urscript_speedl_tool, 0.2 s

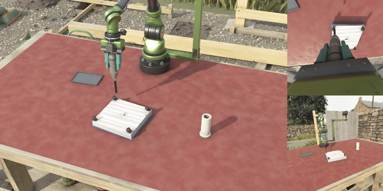R -156 904 1443, -4 98 -17, 96 -2 -29, 39. Camera 1116, -1 60 80, 100 2 0

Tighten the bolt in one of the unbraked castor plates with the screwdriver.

speedl(in_tool([0.042, -0.018, 0.032, -0.17, -0.18, -0.17]), a=5)
rq_move(175)
